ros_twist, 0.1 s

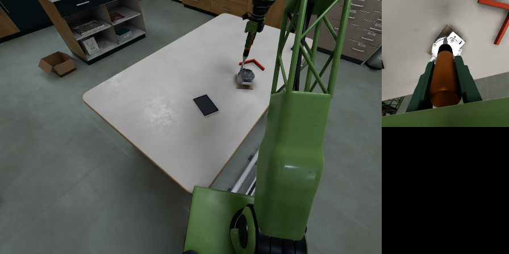R 982 36 229, 1 1 -100, 84 -54 0, 32. Base. Head 10 55. Camera 10 207 725, 57 10 -82, 17 -98 0

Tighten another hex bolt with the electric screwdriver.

twist: {linear: {x: 0.001, y: 0.004, z: -0.006}, angular: {x: 0.00, y: 0.00, z: 0.00}}
gripper: {position: 0.000}
cmd_vel: {linear: {x: 0.000, y: 0.000}, angular: {z: 0.00}}
head: {pan: 0.00, tilt: 0.00}
